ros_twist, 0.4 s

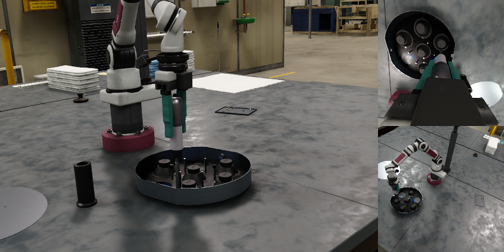R 431 -147 163, -2 0 -100, 21 -98 0, 35. Camera 1169 -741 435, -73 63 -27, 66 75 -5

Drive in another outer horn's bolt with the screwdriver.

twist: {linear: {x: -0.008, y: 0.000, z: 0.007}, angular: {x: 0.00, y: 0.00, z: 0.00}}
gripper: {position: 0.000}
